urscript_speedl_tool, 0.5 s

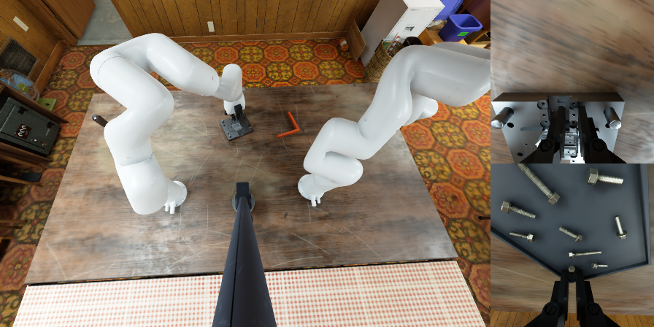R 673 750 537, -10 91 41, -97 0 -23, 9. L -52 736 566, 0 100 -1, 91 1 42, 15. Camera 782, 0 93 36, 100 0 0

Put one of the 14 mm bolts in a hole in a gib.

speedl(in_tool([-0.001, 0.001, 0.001, 0.00, 0.00, 0.00]), a=5) # right
rq_move(244) # right
speedl(in_tool([0.000, 0.000, 0.000, 0.00, 0.00, 0.00]), a=5) # left
rq_move(210) # left
